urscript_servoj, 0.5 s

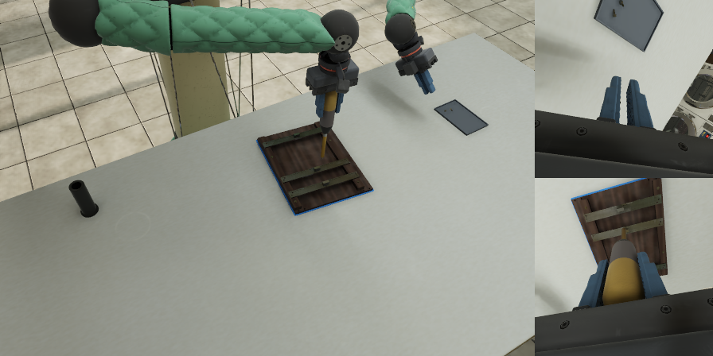R joints 81 22 -94 93 -99 82 -101, 780 50 270, 0 0 -100, -14 -99 0, 35. L joints 16 63 -42 112 16 -66 -19, 705 492 114, 59 28 -76, 73 23 65, 9. Torso joints 846. Base. Camera 1433 -460 966, -58 30 -76, 47 88 -1
servoj([1.4128, 0.3873, -1.6408, 1.6215, -1.7304, 1.4397, -1.7566]) # right
rq_move(174) # right
servoj([0.2861, 1.0962, -0.7340, 1.9546, 0.2829, -1.1463, -0.3387]) # left
rq_move(233) # left
set_torso([0.846])
set_base([0.000, 0.000, 0.0000])

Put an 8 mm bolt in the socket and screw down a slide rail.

servoj([1.3760, 0.5062, -1.6597, 1.6122, -1.7562, 1.3893, -1.8754]) # right
rq_move(196) # right
servoj([0.3136, 1.0497, -0.5754, 1.7682, 0.7455, -1.2558, -0.1234]) # left
rq_move(232) # left
set_base([0.000, 0.000, 0.0002])
